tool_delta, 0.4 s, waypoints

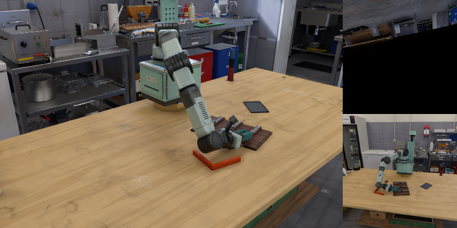R 314 608 1199, 76 17 63, -64 -1 77, 20. Camera 647, 0 40 92, 100 0 0

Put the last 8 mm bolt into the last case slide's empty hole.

R498500500500500500496
